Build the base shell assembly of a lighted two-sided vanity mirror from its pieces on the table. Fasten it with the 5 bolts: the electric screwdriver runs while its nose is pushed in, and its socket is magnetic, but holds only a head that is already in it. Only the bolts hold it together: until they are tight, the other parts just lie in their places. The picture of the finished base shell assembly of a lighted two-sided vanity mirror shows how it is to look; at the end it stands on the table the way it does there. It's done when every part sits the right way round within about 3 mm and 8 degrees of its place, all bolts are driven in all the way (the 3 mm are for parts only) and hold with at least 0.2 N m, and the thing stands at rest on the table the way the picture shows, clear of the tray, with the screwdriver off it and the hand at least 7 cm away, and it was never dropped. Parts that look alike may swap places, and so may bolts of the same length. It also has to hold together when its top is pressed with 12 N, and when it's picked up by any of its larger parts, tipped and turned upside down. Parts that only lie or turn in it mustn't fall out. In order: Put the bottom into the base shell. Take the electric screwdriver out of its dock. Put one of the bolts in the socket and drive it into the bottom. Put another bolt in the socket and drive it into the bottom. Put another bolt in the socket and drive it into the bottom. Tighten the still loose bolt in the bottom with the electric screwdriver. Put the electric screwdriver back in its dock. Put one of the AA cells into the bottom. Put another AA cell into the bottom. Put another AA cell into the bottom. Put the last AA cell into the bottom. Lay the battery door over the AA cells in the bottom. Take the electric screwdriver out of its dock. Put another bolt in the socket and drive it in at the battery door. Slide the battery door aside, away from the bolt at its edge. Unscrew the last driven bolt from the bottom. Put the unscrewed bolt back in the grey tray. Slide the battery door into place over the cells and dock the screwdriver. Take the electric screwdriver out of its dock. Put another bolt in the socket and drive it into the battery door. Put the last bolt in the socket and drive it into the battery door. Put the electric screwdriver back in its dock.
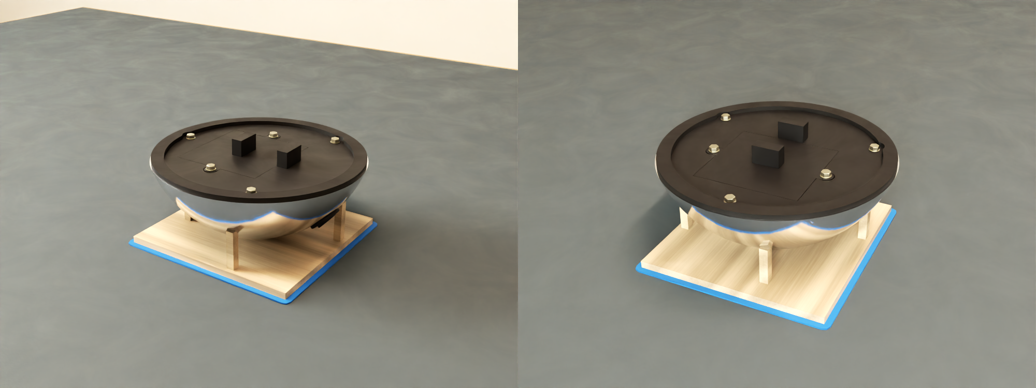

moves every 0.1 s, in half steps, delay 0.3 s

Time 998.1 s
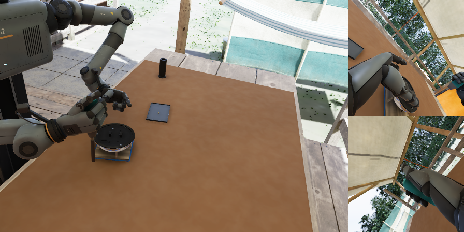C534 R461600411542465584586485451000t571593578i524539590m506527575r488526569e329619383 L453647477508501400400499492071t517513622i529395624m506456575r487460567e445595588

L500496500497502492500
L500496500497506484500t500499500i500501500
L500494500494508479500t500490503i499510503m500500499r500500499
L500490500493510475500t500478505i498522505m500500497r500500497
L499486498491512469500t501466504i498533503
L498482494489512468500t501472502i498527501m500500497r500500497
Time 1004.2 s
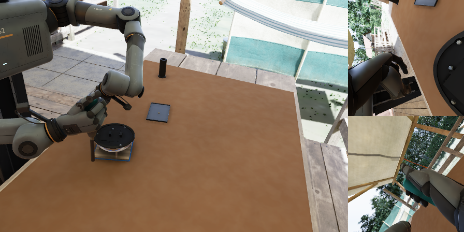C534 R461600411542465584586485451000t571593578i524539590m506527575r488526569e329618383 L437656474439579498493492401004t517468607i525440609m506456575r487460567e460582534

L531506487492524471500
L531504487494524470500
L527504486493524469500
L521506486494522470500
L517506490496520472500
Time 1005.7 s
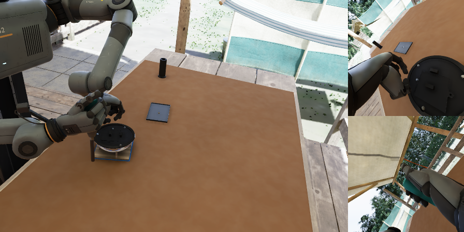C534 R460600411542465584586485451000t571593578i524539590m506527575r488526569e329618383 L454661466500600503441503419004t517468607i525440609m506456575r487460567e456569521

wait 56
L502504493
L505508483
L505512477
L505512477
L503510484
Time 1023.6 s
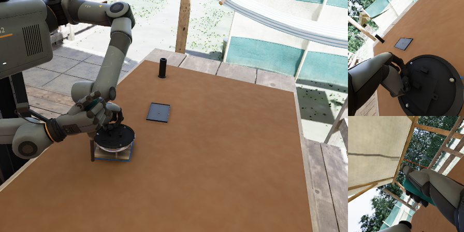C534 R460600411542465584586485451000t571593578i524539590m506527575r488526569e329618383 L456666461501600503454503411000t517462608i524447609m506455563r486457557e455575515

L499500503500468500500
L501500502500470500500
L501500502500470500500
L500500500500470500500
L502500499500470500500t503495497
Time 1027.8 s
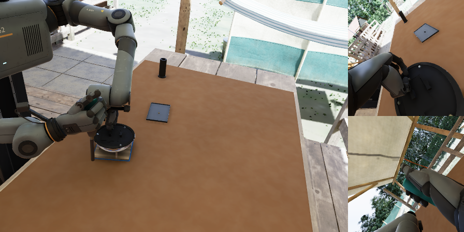C534 R460600411542465584586485451000t571593578i524539590m506527575r488526569e329618383 L456665463499600503501503400000t518465608i525443609m506456575r487459567e456581516

Lt500502500
Lt501500500
R501498502 L503502501t502499500
L503502501502498499500t502502499i500496500
L503502501502496499500t502507499i501490500
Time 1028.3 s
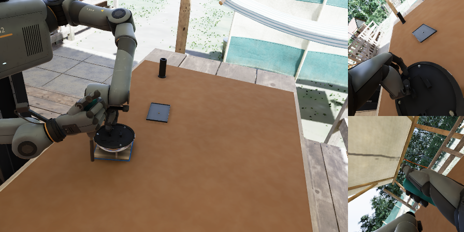C534 R460600411542465584586485451000t571593578i524539590m506527575r488526569e328618383 L456665462499600502500502400004t516471609i525443609m506456575r487459567e456581516

L503502501500492500500t503509499
L502504499500490500500
L501504497502492499500t503507500
L503504497503492501500t503505500
L505504496503490501500t503504500
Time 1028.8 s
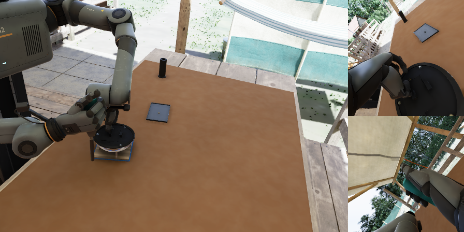C534 R460599411542465584586485451000t571593578i524539590m506527575r488526569e329618383 L456665463499600502504502400013t516475607i526435609m506456575r487459567e456581517

L504506499502490499500t503502501
L502508499502492499500
L500506500503492501500t502500501
Lt502499501
L503508501
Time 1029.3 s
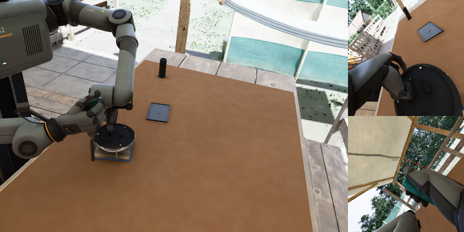C534 R460600411542465584586485451000t571593578i524539590m506527575r488526569e329618383 L456664462499600502512502401016t518478606i526434609m506456575r487459567e456582517

Lt501498500
hold
L500500500500500500500t501499501
Lt500499501
Lt499499502
hold
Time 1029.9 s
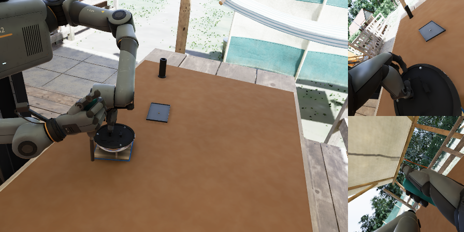C534 R460600411542465584586485451000t571593578i524539590m506527575r488526569e329618383 L456664462499600502514502401013t519475606i526434609m506456575r487459567e456582517

Lt498500501
hold
hold
Lt499500500
hold
hold
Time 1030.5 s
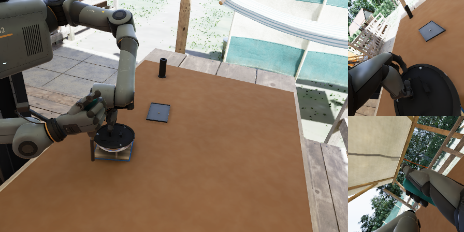C534 R461600411542465584586485451000t571593578i524539590m506527575r488526569e329618383 L456664462499600502514502401012t517474608i526434609m506456575r487459567e456582517

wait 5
Lt500501499
hold
hold
hold
Lt500501501
L500498500
hold
hold
Lt500499500
hold
hold
L501500502500518500500
L501500502500542500500
L500498500500554500500
L502498499500558500500
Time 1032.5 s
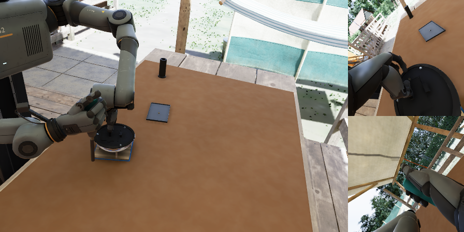C534 R461600411542465584586485451000t571593578i524539590m506527575r488526569e329618383 L457664462499600502512502401012t517474608i526434609m506456575r487459567e456582517

L502500499500558500500
L500500500500556500500
L500498500500540500500
hold
L501500502500504500500
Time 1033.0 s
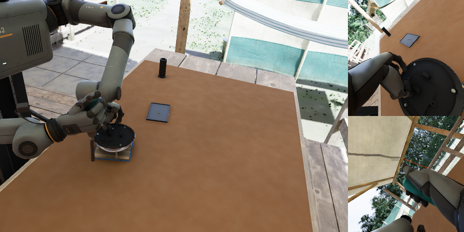C534 R461600411542465584586485451000t571593578i524539590m506527575r488526569e329618383 L456664461499600502462502408012t517474608i526434609m506456575r487459567e456577516

hold
hold
hold
hold
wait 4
Lt500496500i499505500
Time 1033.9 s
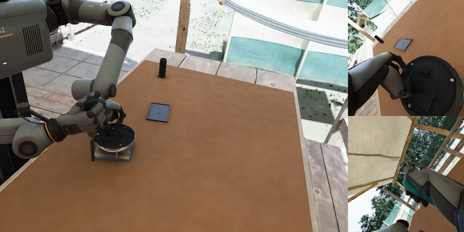C534 R461600411542465584586485451000t571593578i524539590m506527575r488526569e329618383 L456664461500600502450502413012t517474608i526434609m506456575r487459567e456574517

hold
Lt500496500i499505500
Li499505500
Lt500498500i499505500
Lt500498500i500505500
Lt500498500i500505500
Lt500497500i500505500
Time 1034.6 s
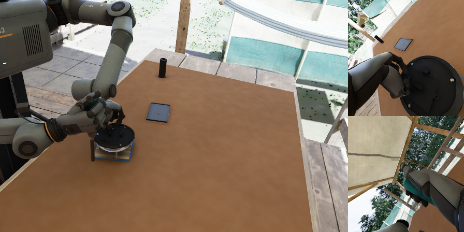C534 R461600411542465584586485451000t571593578i524539590m506527575r488526569e329618383 L456664461500600503450502413004t517469608i525441609m506456575r487459567e456574517

Lt500496500i500505500
Lt500496500
Lt500495500i500502500
Lt500495500
Lt500495500
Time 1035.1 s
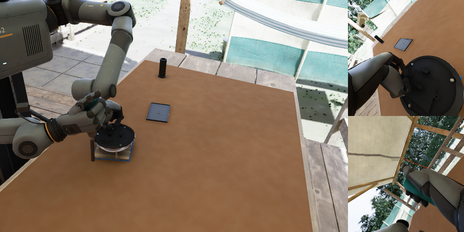C534 R461600411542465584586485451000t571593578i524539590m506527575r488526569e329618383 L456664461500600503450502413000t517465608i524448609m506456575r487459567e456574517

Lt500500499
Lt501497498i500504498m500500499r500500499
Lt501494496i499507495m500500497r500500497
Lt502490495i499510494
Lm500500497r500500497
Lm500500497r500500497
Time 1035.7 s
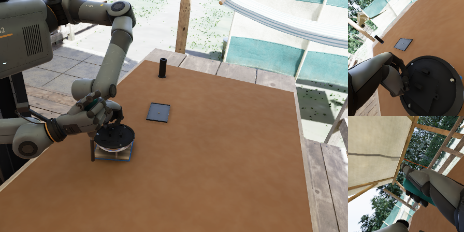C534 R461600411542465584586485451000t571593578i524539590m506527575r488526569e329618383 L456664461500600503450502413000t517461607i524450609m506456574r487459565e456574517

Lt502491496m500500497r500500497
Li499507495m500500497r500500497
Lt502492496m500500497r500500497
Li500506496m500500497
Lt503493497m500500497r500499498
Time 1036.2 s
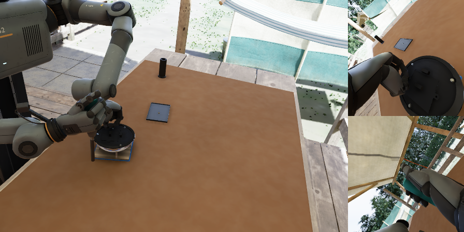C534 R461600411542465584586485451000t571593578i524539590m506527575r488526569e329618383 L456664461500600502450502413000t516459607i524451608m506456570r487459561e456574517

Lm500499498
Lr500499499
hold
Lt502492496m500500499r500499500
hold
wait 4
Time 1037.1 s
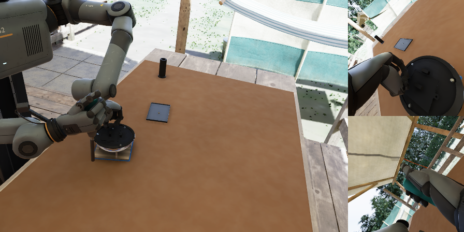C534 R461600411542465584586485451000t571593578i524539590m506527575r488526569e329618383 L456664461500600502450502413000t516459607i524451608m506455564r486457558e456574517

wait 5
Lt503494497e506526511
Lt502495498i499504497
Lt502496498
Li500503497
R498498501 Lt502496498r500500499
Li500503498
hold
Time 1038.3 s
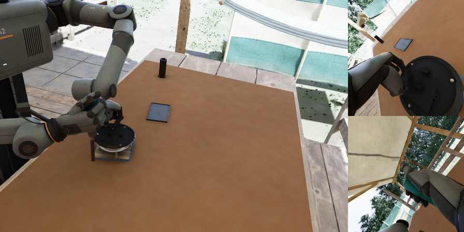C534 R461600411542465584586485451000t571593578i524539590m506527575r488526569e329619383 L456664461500600503450502413000t516459607i524451608m506455564r486457558e457578518

Lt502497499
hold
Lt501497499m500500501r500500501
Li500503499
Lt501497499
Lm500500501r500501501
hold
hold
Lr500500501
hold
Lm500500501
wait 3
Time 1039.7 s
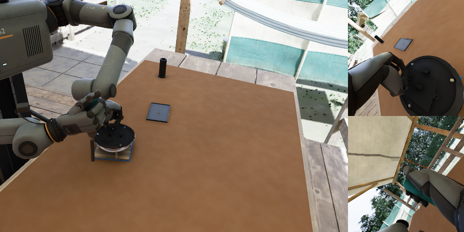C534 R461600411542465584586485451000t571593578i524539590m506527575r488526569e329619383 L456664461500600502450502413000t516460607i524450609m506456567r487458559e457577518

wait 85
Li500503498
L499498498499508498500t502494497i500505496m500500499r500500499
L499498496499518498500m500500498r500499498
L498500494500524500500
L498500494502524499500m500500498
L498500494502524499500r500500499
L498500494499524498500
L499500496499524498500
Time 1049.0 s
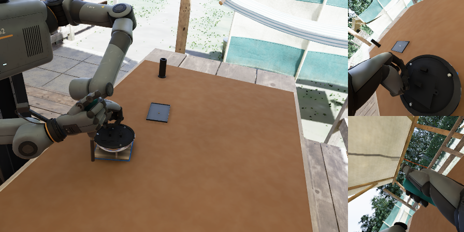C534 R461600411542465584586485451000t571593578i524539590m506527575r488526569e329619383 L455664460500600502441502419000t517459607i524450608m506455565r486457558e456576518

L499500496500524500500
L499500496500526500500
L500500494500524500500
L498500494499514498500
L498502494
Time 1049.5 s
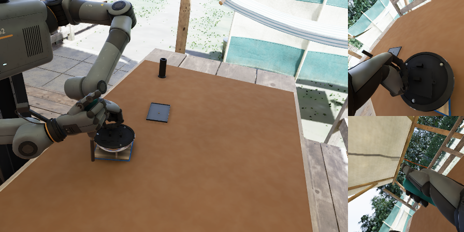C534 R461600411542465584586485451000t571593578i524539590m506527575r488526569e329619383 L454664458502600503424503435000t517459607i524450608m506455564r486457557e456574518

L497504497
L497504497
L499502498
hold
hold
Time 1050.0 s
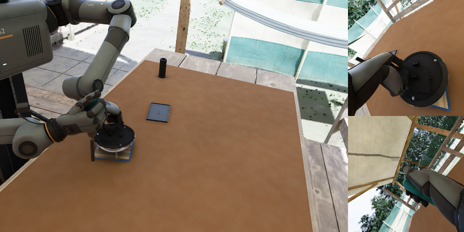C534 R461600411542465584586485451000t571593578i524539590m506527575r488526569e329619383 L454665457503600502417504444000t517459607i524450608m506455564r486457557e456573518

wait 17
L499500496501502502500
hold
L499500496
L500500494
L500500494
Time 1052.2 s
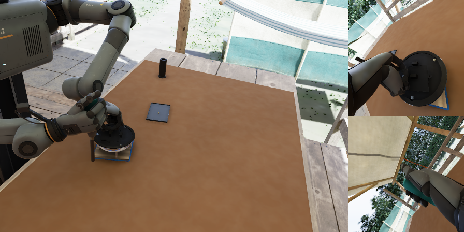C534 R461600411542465584586485451000t571593578i524539590m506527575r488526569e329619383 L454665456502600503417503444000t517459607i524450608m506455564r486457557e456573518

hold
Li500507497
Li500505497
hold
hold
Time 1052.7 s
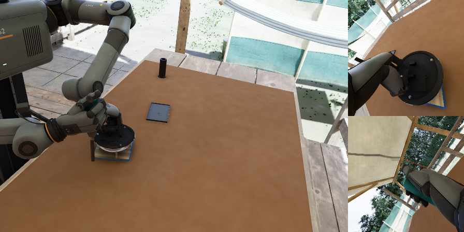C534 R461600411542465584586485451000t571593578i524539590m506527575r488526569e329619383 L454666455502600503417503445000t516459607i524451608m506455564r486457557e455574517

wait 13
L499500498
L499500496
L501500496
L500500494
L499500492501502502500
L500500489
L500500487
R499500496 L499500485i500507496
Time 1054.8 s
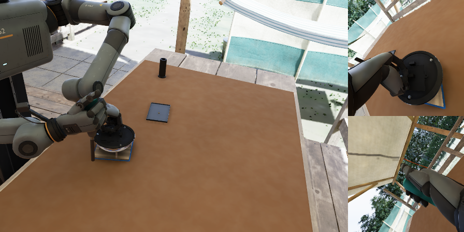C534 R461600411542465584586485451000t571593578i524539590m506527575r488526569e329619383 L454666455502600503417503444000t516459607i524450608m506455564r486457557e455574516

L501500485
L501500485
hold
L500500483
hold
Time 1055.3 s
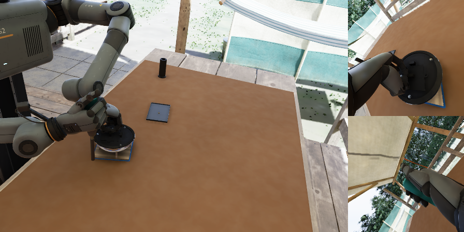C534 R460599412541466584586485451000t571593578i524539590m506527575r488526569e329619383 L454666455501600504417503445000t517459607i524449608m506455564r486457557e455574516

hold
hold
hold
L500500483
hold
hold
R501500496 L500500483
L501500485
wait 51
Lt502493496i499510494
L500500489t503487492i499515490m500500501r500500501
L501500491t504482488i498520485
R501500497 L500500494t505482488m500499500
L498496494i499518486m500500499
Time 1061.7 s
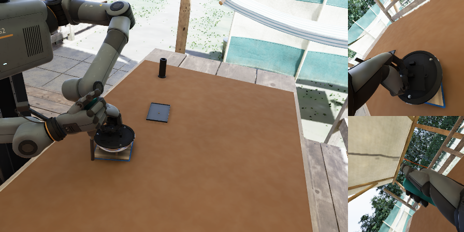C534 R460599412542466584586485451000t571593578i524539590m506527575r488526569e329619383 L454666454501600503417503445000t516458607i524450608m506455564r486457557e455574516

L496488495t505490494i499511491m500501502r500501502
L497480497t504499500i500502498m500501507r500502506
L499474498t502509502i501491501r500502508
L500474500t503505502i501496501m500500506
L499476503t502508501i501492500m500500505r500500504
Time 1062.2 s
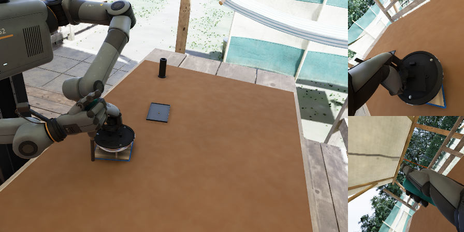C534 R461600411542465584586485451000t571593578i524539590m506527575r488526569e329619383 L454665455501600503416503445000t514455605i524451608m506456565r487458559e456574517

R501498502 L499478504t501506501
L501486504
hold
hold
L498500501
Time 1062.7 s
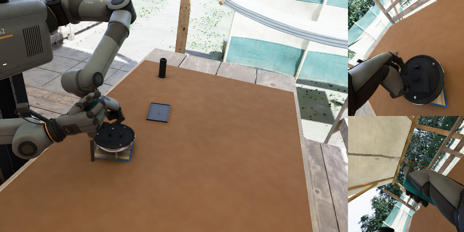C534 R461600411542465584586485451000t571593578i524539590m506527575r488526569e328619383 L454658455501600503416503445000t517465607i525442609m506456575r487460567e456570518

R498498501 L497500499
hold
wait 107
L501498504502498495500
L503496508505494490500
L506492517507492485500
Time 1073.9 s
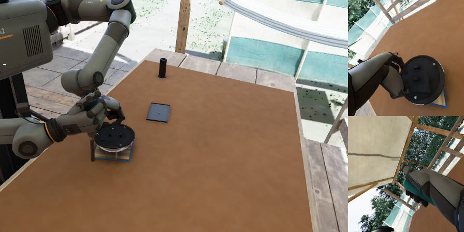C534 R461600411542465584586485451000t571593578i524539590m506527575r488526569e329619383 L454658455501600503416503445001t517467608i525441609m506456575r487460567e456570519

L510488528510492480500
L515482543512492474500
L522480556511492471500e488462490
L528480566511492466500e479442482
L532484571511494464500e480452486
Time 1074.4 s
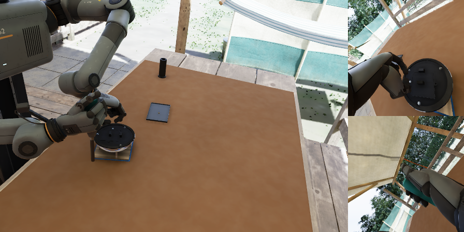C534 R461600411542465584586485451000t571593578i524539590m506527575r488526569e329619383 L456657460514599510421517441001t517467608i525441609m506456575r487460567e454568516

L533496573507500466500
L532510571502506465500
L525528559494514470500
L516546545487520475500
L509554526481522481500
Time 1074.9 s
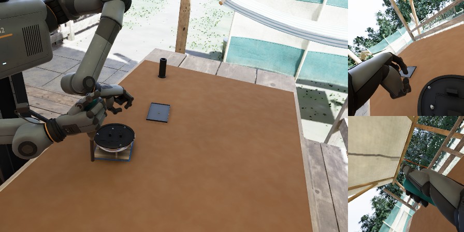C534 R460600411542465584586485451000t571593578i524539590m506527575r488526569e329618383 L466653479543588518433545441001t517467608i525441609m506456575r487460567e451558515

L504558511479522488500
L499552503478520493500
L497546499480520497500
L497532497482516498500
L497524497485512499500
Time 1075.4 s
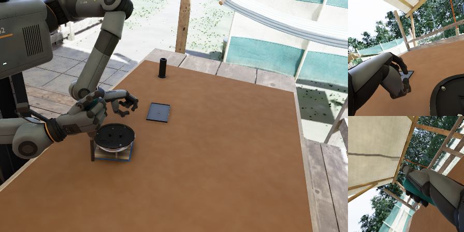C534 R460600411542465584586485451000t571593578i524539590m506527575r488526569e329618383 L469664486560580499432550446001t517467608i525441609m506456575r487460567e453565513

L497514499487510500500
L498508501490508501500
L498502501494504500500
hold
hold
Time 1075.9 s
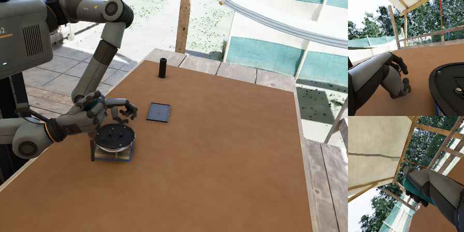C534 R461600411542465584586485451000t571593578i524539590m506527575r488526569e329618383 L469672484560577477426543449001t517467608i525441609m506456575r487460567e453571512

L501500502
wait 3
R500498506
R499498522500494500500
R500498540500490500500
R499500558498488501500
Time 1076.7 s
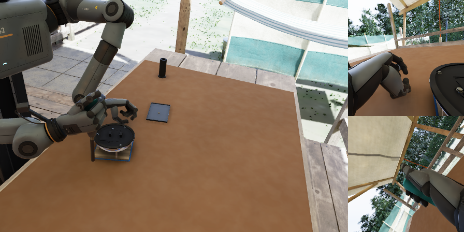C534 R461600411542465584586485451000t571593578i524539590m506527575r488526569e329618383 L469673485559576474425541449001t517467608i525441609m506456575r487460567e454571513

R499506575498486501500
R497508588498486501500
R497510599498486501500
R498512601498486501500
R498512603498484501500
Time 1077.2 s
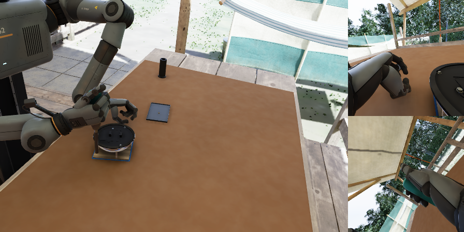C534 R460601426533465588590485460000t571593578i524539590m506527575r488526569e332622384 L469673485559576474425541449001t517467608i525441609m506456575r487460567e454571513

R500514600498484501500
R498514596498486501500
R499514587498486501500
R498514577498488501500
R499514562498488501500
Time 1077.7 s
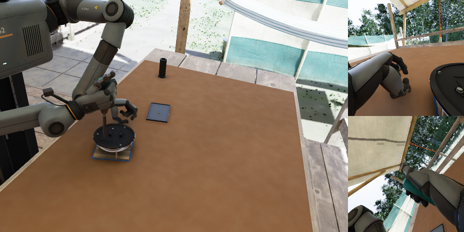C534 R459604451521465591595485472000t571593578i524539590m506527575r488526569e339629389 L469673485559576474425541449001t517467608i525441609m506456575r487460567e454571513

R499512549498490501500
R500512536498492501500
R500512523498492501500
R500504511
hold
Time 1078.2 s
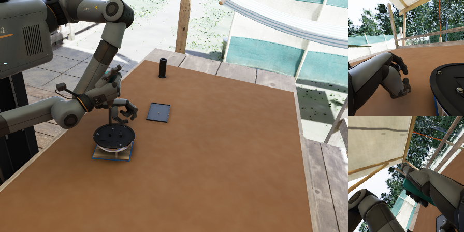C534 R459608471511465593597485483000t571593578i524539590m506527575r488525569e346633394 L469673485559576474425541449001t517467608i525441609m506456575r487460567e454571513

hold
R498498501
hold
hold
hold
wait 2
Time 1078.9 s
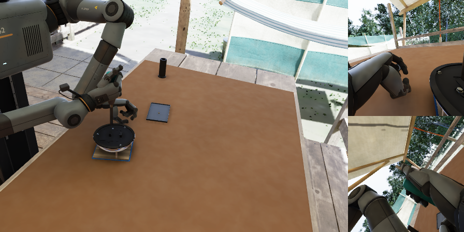C534 R459610474508465593598485486000t571593578i524539590m506527575r488525569e349632394 L469673485559576474425541449001t517467608i525441609m506456575r487460567e454571513

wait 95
R501504502499500498500
R501508502
R500510500501500497500
R500508500501500497500
R500506500
R500504500
R498504501
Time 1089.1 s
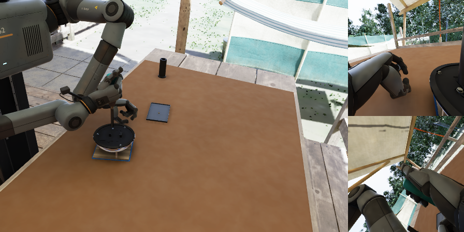C534 R459612474507464593598484486000t571593578i524539590m506527575r488525569e349633394 L469673485559576474425541449001t517467608i525441609m506456575r487460567e454571513

R498504501
hold
hold
hold
hold
